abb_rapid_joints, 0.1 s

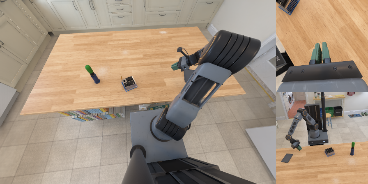R joints 38 26 107 44 66 52, 459 -163 130, 28 59 -76, 90 -44 -1, 7. Torso joints 405. Base. Camera 4 160 654, 47 -5 -88, -11 -99 0
MoveAbsJ [38.2,25.8,107.0,43.8,65.8,52.3], vmax, fine, tool0;
g_MoveTo 6.9;
Set_torso [405.0];
Set_base [0.0,0.0,0.0];

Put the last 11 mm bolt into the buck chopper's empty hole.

MoveAbsJ [35.7,23.7,114.8,53.3,68.9,45.1], vmax, fine, tool0;
g_MoveTo 0.0;
Set_base [0.1,0.0,0.0];
